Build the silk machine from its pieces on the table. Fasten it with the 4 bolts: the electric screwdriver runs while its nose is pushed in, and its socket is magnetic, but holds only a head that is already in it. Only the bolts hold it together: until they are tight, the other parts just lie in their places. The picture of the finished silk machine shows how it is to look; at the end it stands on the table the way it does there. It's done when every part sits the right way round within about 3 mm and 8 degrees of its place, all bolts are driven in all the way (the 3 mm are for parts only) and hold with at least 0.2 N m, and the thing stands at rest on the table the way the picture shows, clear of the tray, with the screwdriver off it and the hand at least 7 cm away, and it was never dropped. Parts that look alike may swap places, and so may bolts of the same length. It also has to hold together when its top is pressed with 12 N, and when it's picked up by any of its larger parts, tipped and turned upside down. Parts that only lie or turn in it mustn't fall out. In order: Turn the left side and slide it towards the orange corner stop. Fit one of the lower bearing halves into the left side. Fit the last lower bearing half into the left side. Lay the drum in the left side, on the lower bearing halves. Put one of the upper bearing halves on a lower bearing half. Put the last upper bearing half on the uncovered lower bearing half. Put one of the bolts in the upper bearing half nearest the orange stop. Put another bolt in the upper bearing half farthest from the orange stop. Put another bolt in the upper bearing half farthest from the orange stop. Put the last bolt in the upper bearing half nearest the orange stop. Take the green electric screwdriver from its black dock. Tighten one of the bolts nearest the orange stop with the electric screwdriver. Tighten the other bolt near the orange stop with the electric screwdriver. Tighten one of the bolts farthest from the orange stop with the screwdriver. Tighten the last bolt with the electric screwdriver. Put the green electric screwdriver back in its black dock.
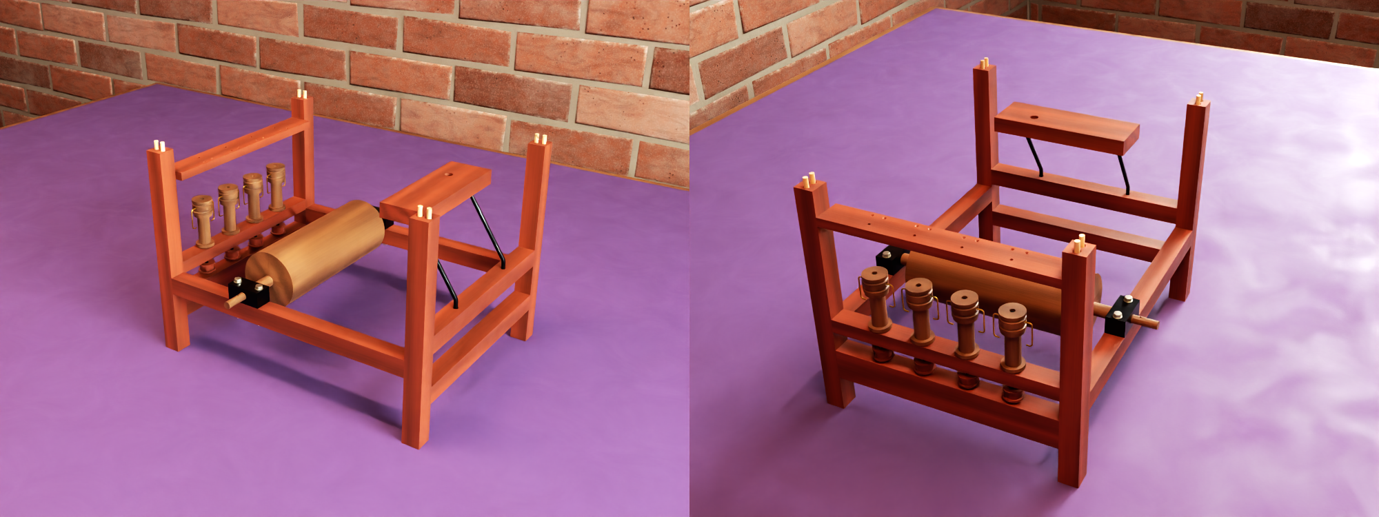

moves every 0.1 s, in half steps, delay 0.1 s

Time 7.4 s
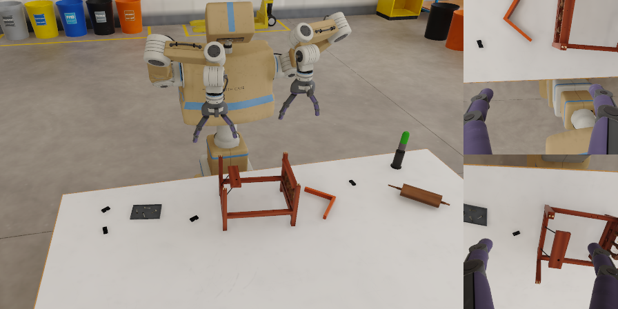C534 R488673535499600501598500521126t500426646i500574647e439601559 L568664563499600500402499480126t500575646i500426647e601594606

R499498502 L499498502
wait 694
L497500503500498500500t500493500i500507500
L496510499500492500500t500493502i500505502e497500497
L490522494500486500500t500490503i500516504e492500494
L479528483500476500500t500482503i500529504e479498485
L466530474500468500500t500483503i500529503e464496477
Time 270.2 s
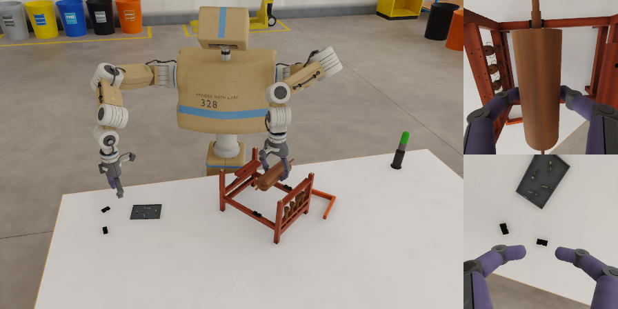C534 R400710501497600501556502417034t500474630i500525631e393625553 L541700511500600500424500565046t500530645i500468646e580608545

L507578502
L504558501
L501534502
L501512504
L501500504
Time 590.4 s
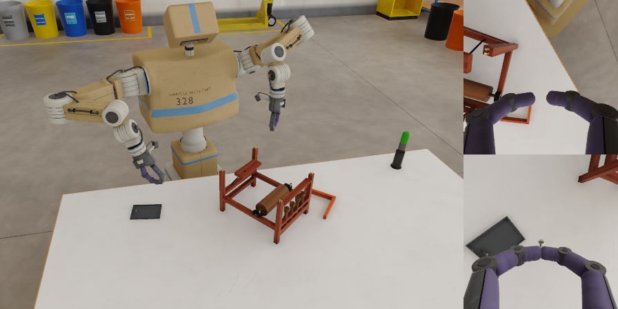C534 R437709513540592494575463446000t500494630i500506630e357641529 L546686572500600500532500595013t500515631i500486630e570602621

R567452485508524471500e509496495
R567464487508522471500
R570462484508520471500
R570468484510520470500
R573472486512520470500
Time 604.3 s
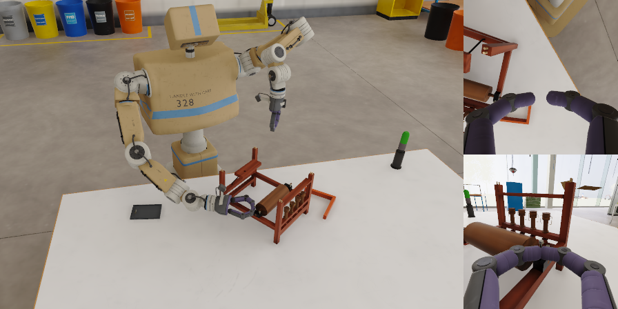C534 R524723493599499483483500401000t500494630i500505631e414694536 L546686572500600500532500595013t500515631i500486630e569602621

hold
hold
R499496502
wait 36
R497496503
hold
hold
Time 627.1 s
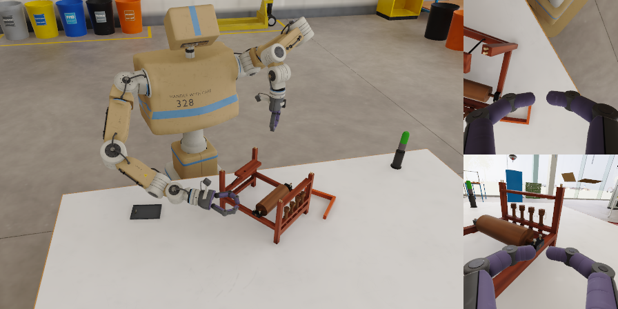C534 R507718493598510483484496401011t500486630i500514631e394688529 L546686572500600500532500595013t500515631i500486630e569602622

R393494495496496528500e409436486
R396498494497496528500
R396498494497496528500
R397498496499496527500
R401500497501496527500
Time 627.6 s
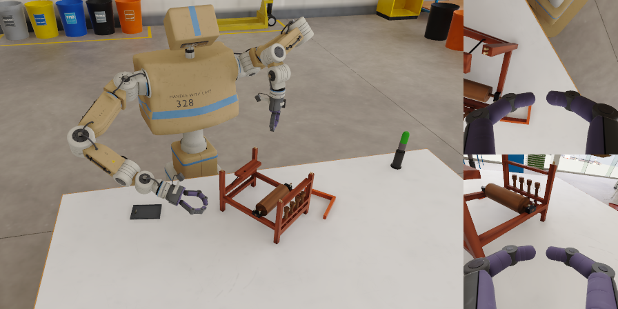C534 R478718491593534484487489401011t500486630i500514631e369673527 L546686572500600500532500595013t500515631i500486630e569602622

R401498495503496526500
R398496493503498526500e452448516
R402498492505500526500
R400498493508500527500
R401498495508500527500
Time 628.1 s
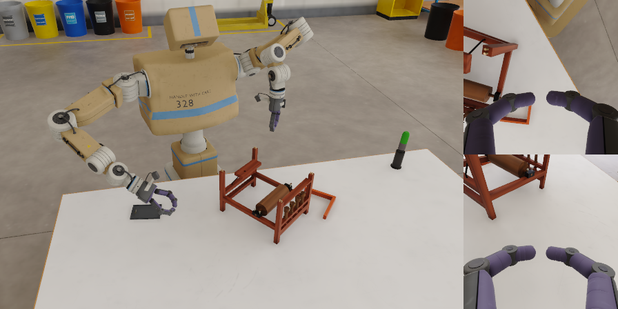C534 R450719489582555486491489401011t500486630i500514631e354660532 L546686572500600500532500595013t500515631i500486630e569603622

R399500495510502526500
R397502496512506528500
R401500495513508525500
R399500495513508525500
R400500493514510527500
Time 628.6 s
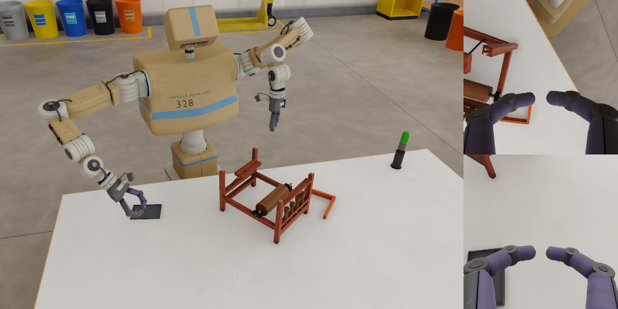C534 R423720487567574489488496401011t500486630i500514631e345653539 L546686572500600500532500595013t500515631i500486630e569603622

R399502489516512527500
R399502489515514525500
R400502491515518525500e506484492
R396502494516520527500
R400500493516520527500
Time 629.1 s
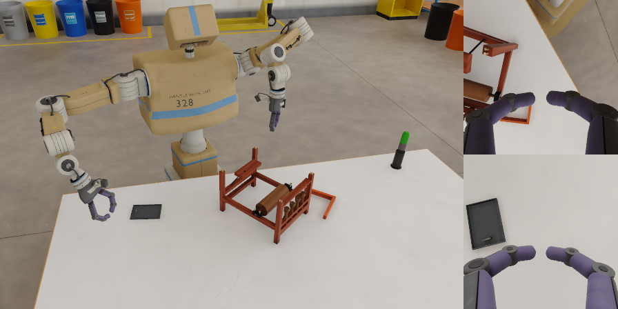C534 R395722484547588492475505403011t500486630i500514631e343649540 L546686572500600500532500595013t500515631i500486630e569602621

R400502493516524527500
R402502492514526527500
R407504493511526526500e523488479
R405506494511528526500 Le497504497
R405508494511528526500e530482473
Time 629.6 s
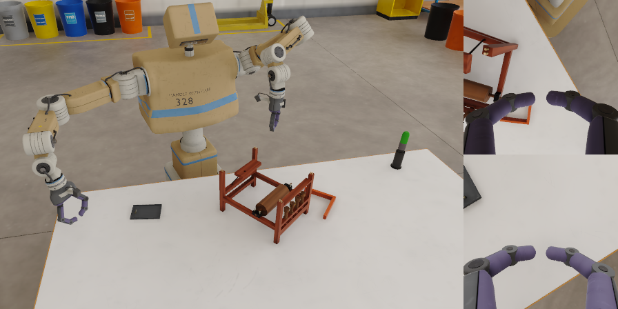C534 R367724482525597496452508413011t500486630i500514631e346647537 L546685572500600500532500595013t500515631i500486630e570602621

R405510494510528526500
R398502491506530527500
R415512495505526524500
R449524498502518516500
R477522498501510510500
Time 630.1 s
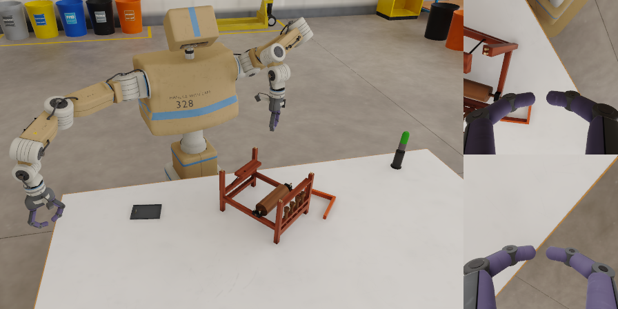C534 R344729480504600500432503427011t500486630i500514631e354646531 L546686572500600500532500595013t500515631i500486630e569603622

R492510500
hold
hold
hold
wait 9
B501503499
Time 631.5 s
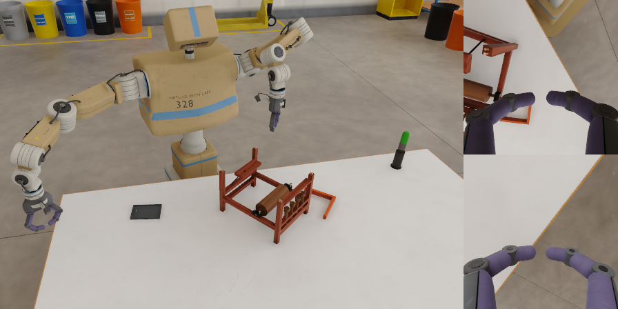C534 R341731479501600500430501429011t500486630i500514631e357648529 L546686572500600500532500595013t500515631i500486630e569603622

B504510496
B507519492
B510528489
B513536486
B516544483
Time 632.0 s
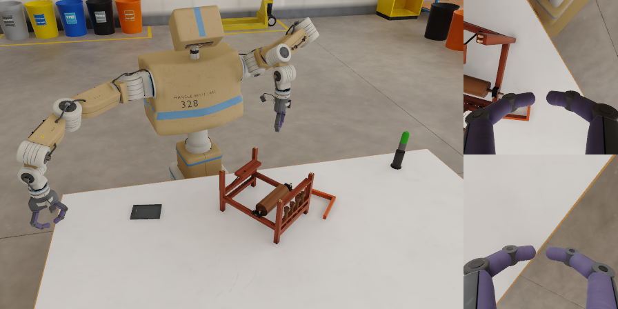C534 R346731483501600500428501430011t500486630i500514631e363648532 L553686571500600500534500594013t500515631i500486630e578603621

B518550480
B520556478
B521559477
B523563475
B524564475
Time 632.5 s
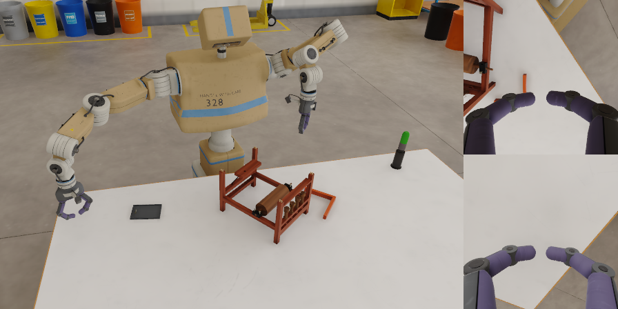C534 R365731495501600500423501436011t500486630i500514631e385648543 L578686567500600500541500591013t500515631i500486630e606603614

B524565475
B523562476
B522560476
B520556478
B518550481
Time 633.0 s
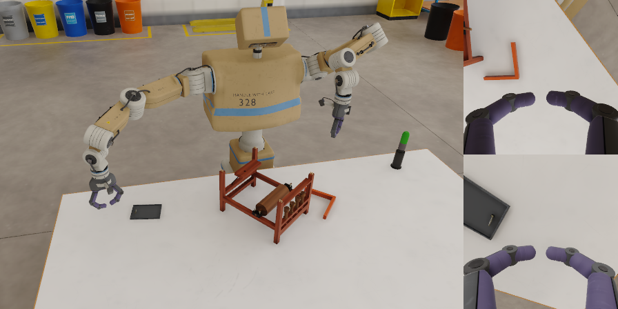C534 R390731507501600500417501444011t500486630i500514631e414648553 L608686559500600500550500587013t500515631i500486630e641603603

B516544483
B513537485
B510529488
B507520492
B504511496
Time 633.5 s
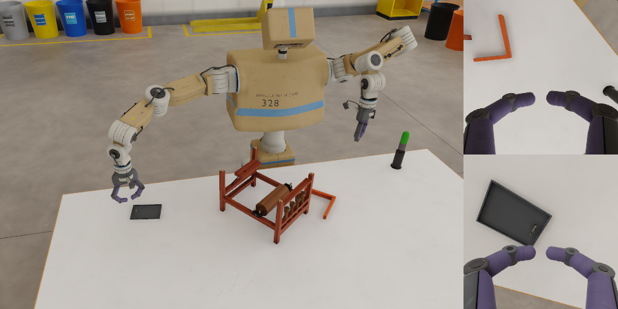C534 R406731514501600499414501449011t500486630i500514631e433648559 L628686553500600500555500584013t500515631i500486630e662603595

hold
hold
hold
hold
hold
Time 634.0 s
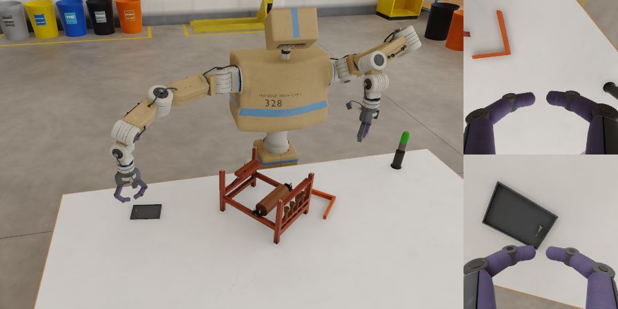C534 R408732515501600499414501450011t500486630i500514631e436648559 L629686552500600500556500583013t500515631i500486630e665603594

hold
hold
hold
hold
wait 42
R505506505
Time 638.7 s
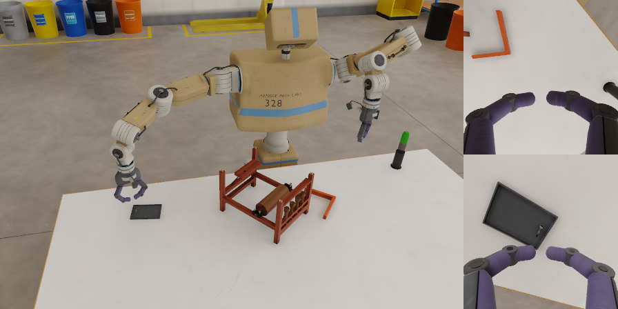C534 R408731515501600500414501450011t500486630i500514631e436648559 L630686552500600500556500583013t500515631i500486630e665603594

R508522506
R508532506
R505534505
R505524505
R503508503
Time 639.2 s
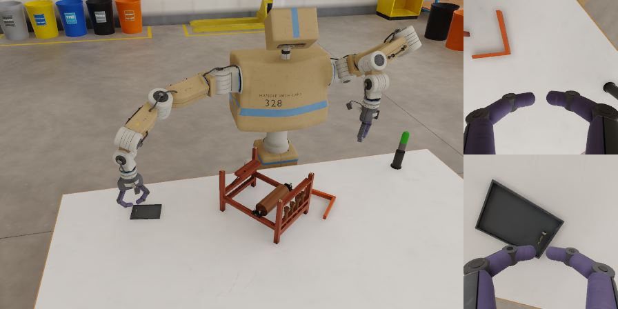C534 R409739516501600500414501450011t500486630i500514631e435651559 L630686552500600500556500583013t500515631i500486630e665603594

hold
hold
R504496505
hold
hold
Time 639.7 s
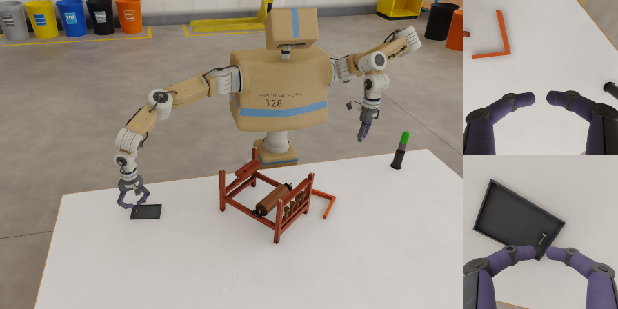C534 R409740516501600500414501450011t500486630i500514631e435652560 L630686552500600500556500583013t500515631i500486630e665603594

hold
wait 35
R501502498501500502500
R502512491
R503518489
R504522491
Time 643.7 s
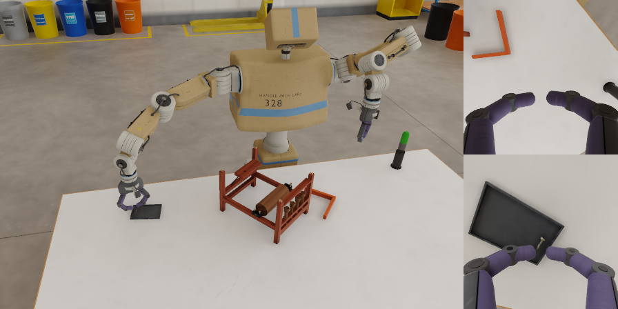C534 R409742514501600500414501450011t500486630i500514631e438654557 L630686552500600500556500583013t500515631i500486630e665603594

R503518495
R500508500
R504502505
R510500507
R513496509
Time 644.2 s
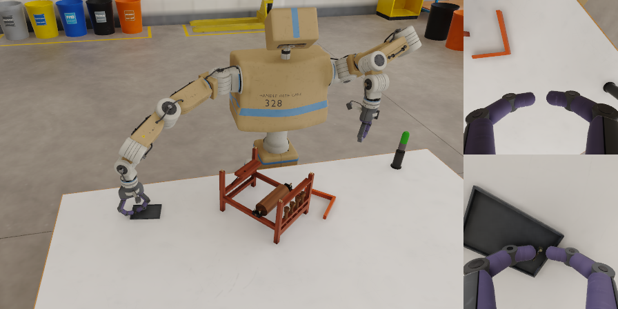C534 R410746513501600500414500450011t500486630i500514631e442658553 L630686552500600500556500583013t500515631i500486630e665603594

R512494511
R512494511
R513496509
R512496507
R513496509
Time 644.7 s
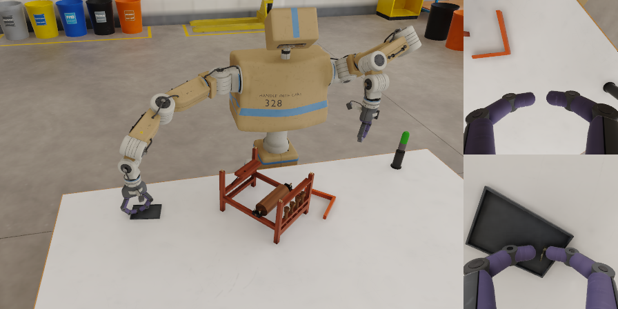C534 R412746514500600500414500450011t500486630i500514631e437656558 L630686552500600500556500583013t500515631i500486630e665603594

R513494509
R511494509
R506488507500498500500
R501478504500496500500
R497478505500486500500
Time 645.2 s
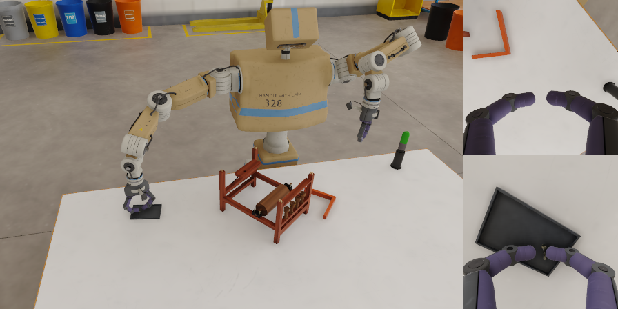C534 R414745515500600500414500449011t500486630i500514631e434655561 L630686552500600500556500583013t500515631i500486630e665603594

R497482505500476500500
R496484507500470500500
R496484507500468500500
R494486508500466500500
R493486506500468500500
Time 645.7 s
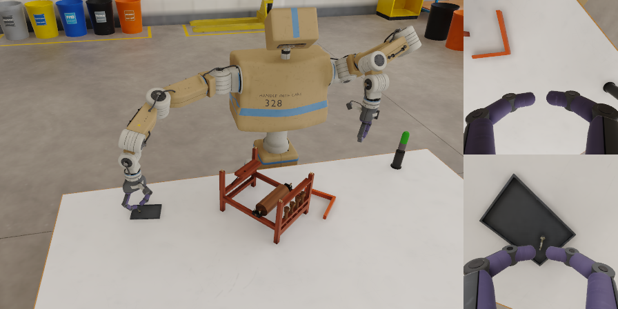C534 R412741516500600500429500429011t500486630i500514631e433652562 L630686552500600500556500583013t500515631i500486630e665603594

R495488505500474500500
R499492504500482500500
R499494504500490500500
hold
hold
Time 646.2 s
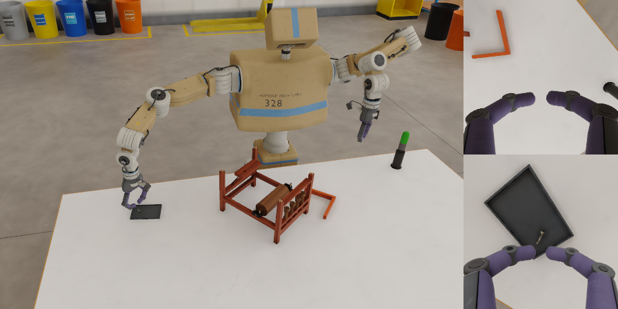C534 R411740517501600500443500418011t500486630i500514631e433651562 L630686552500600500556500583013t500515631i500486630e665603594

hold
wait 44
R503504503498502501500
R505512503498508501500
R505522503500512500500
R505528503500514500500
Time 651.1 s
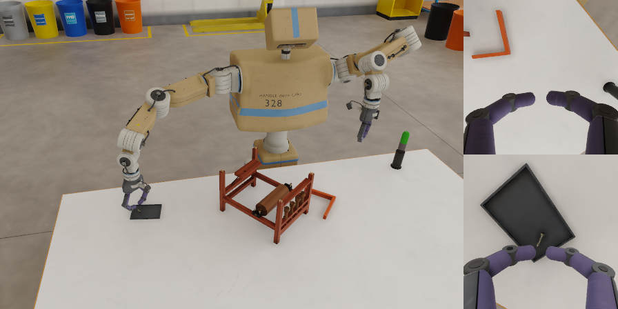C534 R411742517500600500440500420011t500486630i500514631e433652562 L630686552500600500556500583013t500515631i500486630e665603594

R504522501
R505512503500504500500
hold
R503498503
hold
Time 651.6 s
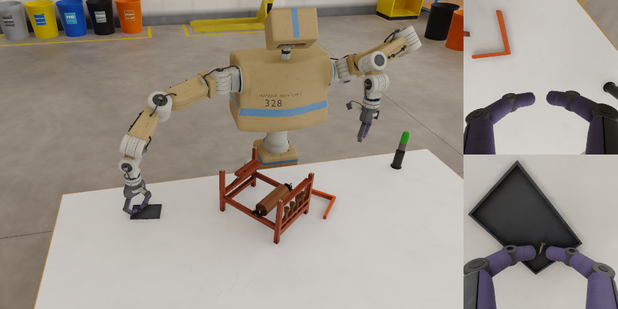C534 R411747516501600500436500424011t500486630i500514631e434655561 L630686552500600500556500583013t500515631i500486630e665603594

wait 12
R501498504
hold
R503500503
hold
R503496503
hold
hold
hold
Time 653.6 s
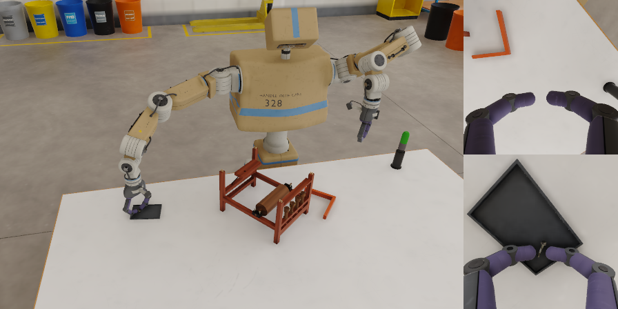C534 R411747516501600500436500423011t500486630i500513631e434655561 L630686552500600500556500583013t500515631i500486630e665603594

hold
hold
hold
hold
Ri500499500
hold
hold
hold
Ri500501500
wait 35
Rt500501500
hold
hold
hold
Rt500499500
hold
R502498501
Rt500505500i500495500
R503498503
hold
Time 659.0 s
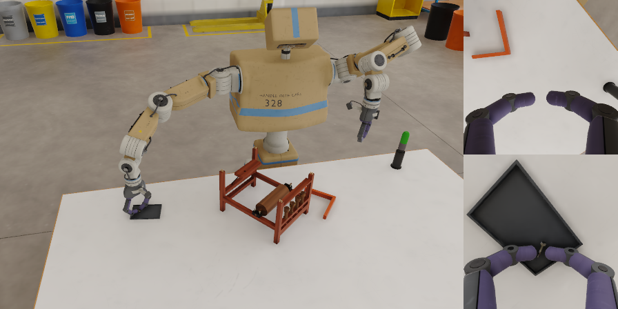C534 R412747516501600500436500423007t500488630i500512630e435656561 L630686552500600500556500583013t500515631i500486630e665603594

R501498504t500503500i500495500
Rt500503500i500495500
hold
Rt500499500i500499500
Rt500501499i500497498
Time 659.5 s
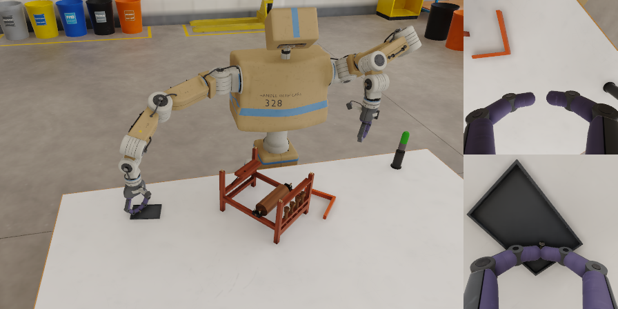C534 R411747516501600500436500423000t500492630i500507630e435656561 L630686552500600500556500583013t500515631i500486630e665603594

Rt500502498i500496497
R503492503i500496498
R503486503
R503482503t500503499i500496498
R501478504i500495497
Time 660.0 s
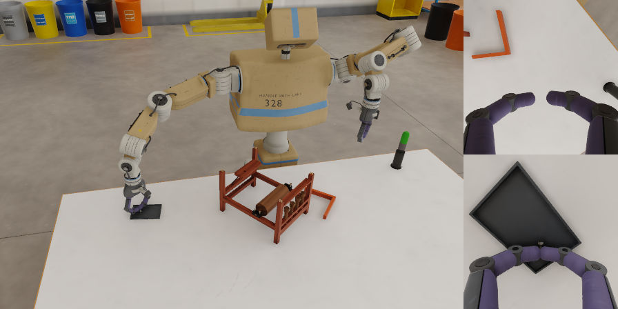C534 R412746516501600500436500423000t500492629i500506630e434655561 L630686552500600500556500583013t500515631i500486630e665603594

R503472503t500504498i500494497
R503474503i500493496
hold
hold
hold
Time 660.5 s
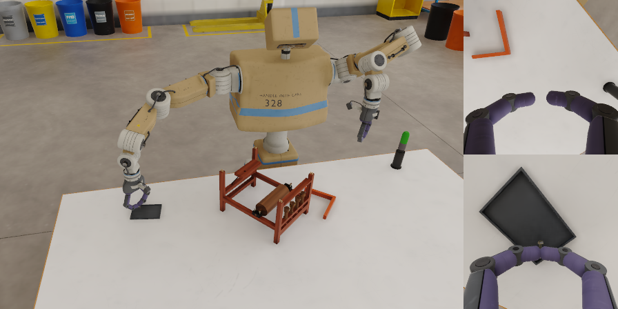C534 R412742516501600500436500423000t500493629i500506630e433653562 L630686552500600500556500583013t500515631i500486630e665603594

hold
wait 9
R505486495494498500500
R508474485489494499500
R517462470481488499500
R525456456475484499500
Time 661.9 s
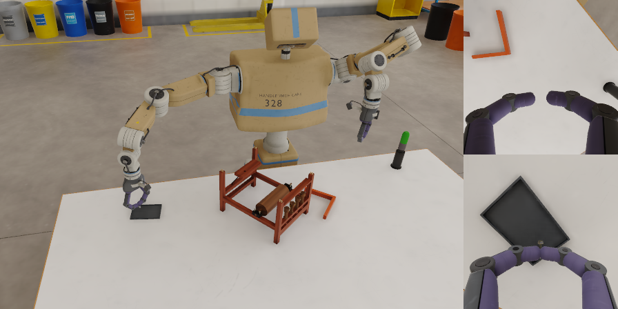C534 R413739513501600494438496421000t500493629i500506630e432651564 L630686552500600500556500583013t500515631i500486630e665603594

R533454447470482498500
R538454444466482499500
R541450441464484498500
R543448438464486498500
R547446439462488498500
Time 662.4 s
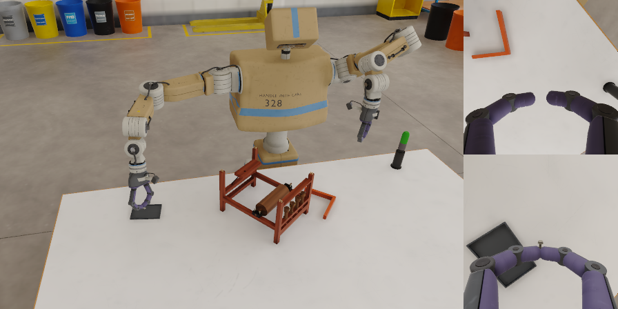C534 R422727497505594466451473417000t500493629i500506630e426649573 L630686552500600500556500583013t500515631i500486630e665603594

R548446443462492498500
R552444442463498496500
R556444441462502492500
R555446445464504489500
R554446449465508487500
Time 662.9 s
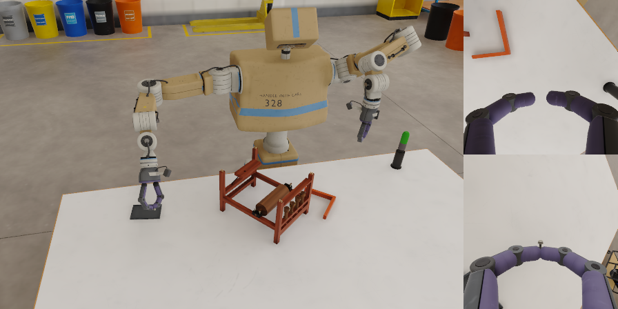C534 R436712480510577437452448429000t500493629i500506630e424649578 L630686552500600500556500583013t500515631i500486630e665603594

R552448454466512483500
R548452457469512480500
R546452464473512477500
R547452468472514475500
R544456473474514474500
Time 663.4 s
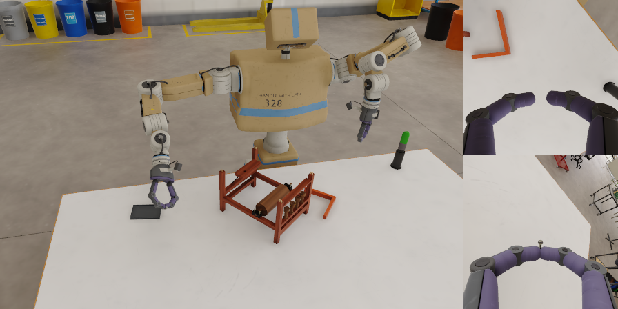C534 R450699467513554417435442451000t500493629i500506630e424650578 L630686552500600500556500583013t500515631i500486630e665603594

R545460475478512473500
R546462479479512471500e508500483
R545460483479512471500
R547460489479510469500
R546464495481508468500
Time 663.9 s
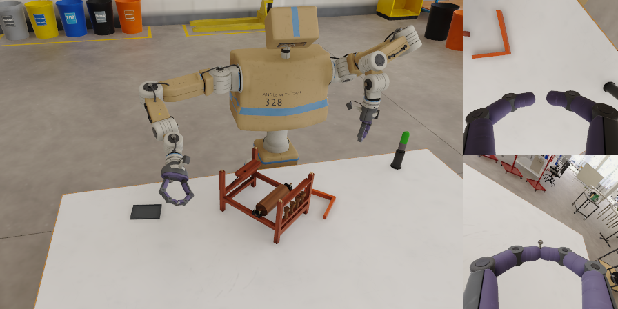C534 R462688460514533407416455471000t500493629i500506630e425651575 L630686552500600500556500583013t500515631i500486630e665602593

R544464502481508468500
R544466508483508468500
R544470517483506468500
R544474523483504468500
R536482533483502468500
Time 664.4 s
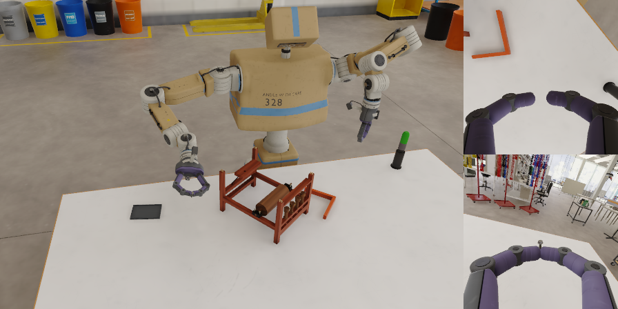C534 R474680462515513402404479482000t500493629i500506630e427654572 L630686552500600500556500583013t500515631i500486630e665603593

R528492540485502469500
R516506533489502476500e506514492
R507516523491500484500
R503512512494500493500t500504498i500493496
hold
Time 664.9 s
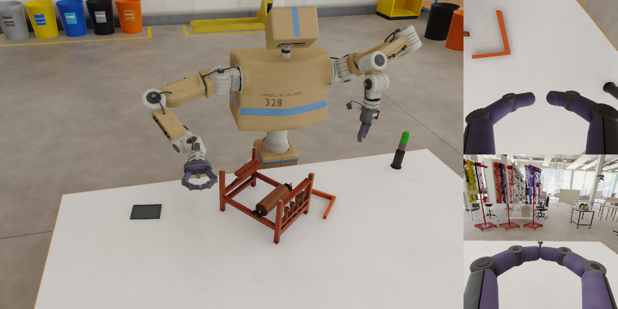C534 R478680469515500401401500485000t500493629i500505630e427657572 L630686552500600500556500583013t500515631i500486630e665603593

hold
hold
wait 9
B500501500
B497505500
B493513500
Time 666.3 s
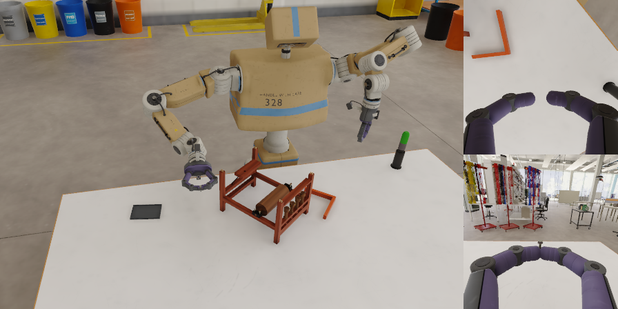C534 R478681469515500401401500485000t500493629i500505630e428658571 L630686552500600500556500583013t500515631i500486630e665603593

B489521500
B486529501
B482536501
B479543501
B476549501
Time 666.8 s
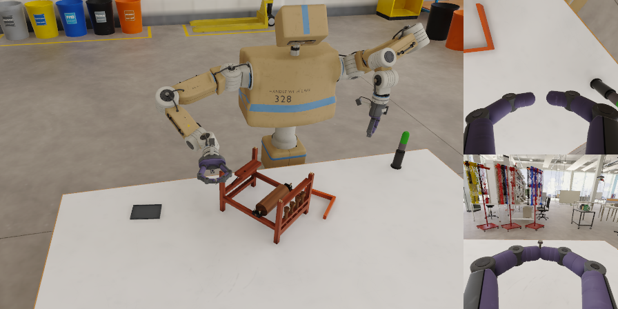C534 R492681479515500401401500485000t500493629i500505630e439658580 L643686563500600500555500583013t500515631i500486630e677603603

B474553501
B473555501
B471558501
B470559501
B471558501
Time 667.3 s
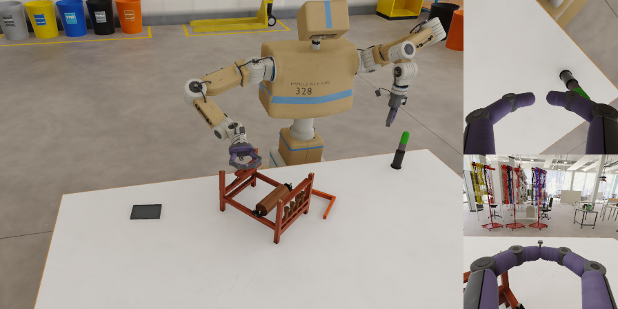C534 R519681500516500401401500484000t500493629i500505630e465658600 L670686584500600500555500583013t500515631i500486630e702603623

B472556501
B472556501
B475551501
B477546500
B480540500
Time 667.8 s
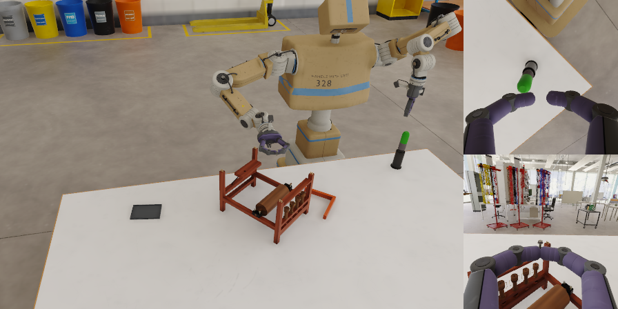C534 R545680521516499401401500484000t500493629i500505630e491658620 L696686605500600500555500584013t500515631i500486630e728603645

B483534501
B487526501
B491517500
B495509500
hold
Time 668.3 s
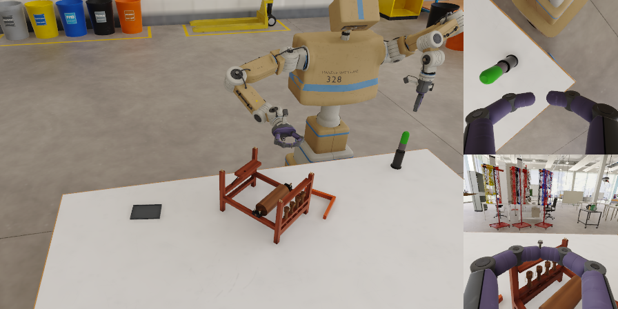C534 R558681531516500401401500484000t500493629i500505630e506658632 L709686615500600500555500584013t500515631i500486630e742603656

hold
hold
hold
hold
hold
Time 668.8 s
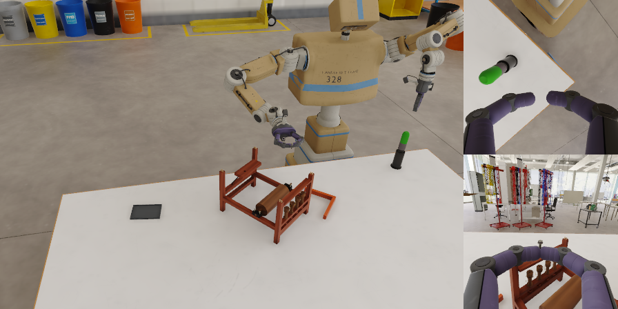C534 R558681531516500401401500484000t500493629i500505630e506658632 L708686615500600500555500584013t500515631i500486630e743603657

hold
R501496502
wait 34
R501502504
R501518504
R501538504
